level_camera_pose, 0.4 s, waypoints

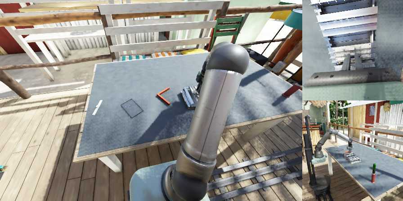R 333 535 583, -5 100 -1, 7 0 -100, 12. Base. Camera 630, 0 74 67, 100 0 0
R583634396495600499507500400012 B500500500

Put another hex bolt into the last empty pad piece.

R558634392483598506466500406012
